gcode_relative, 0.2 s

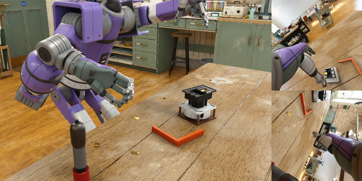R 490 -478 984, 76 -45 -46, 46 88 -11, 0, tips 64 95 80, 23 80 105, 5 84 111, -13 78 106. L 483 -25 1133, 0 0 -100, -100 0 0, 72, tips 15 12 123, 15 -105 124, 6 -44 74, -10 -40 66. Base. Camera 888 -944 1254, -54 77 -36, 82 57 0

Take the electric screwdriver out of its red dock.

T1 G91 G1 X13.7 Y-30.5 Z-28.3 A-3.2 B-4.7 C-0.1 S0.0
T2 G91 G1 X0.0 Y0.0 Z0.0 A0.0 B0.0 C0.0 S71.4
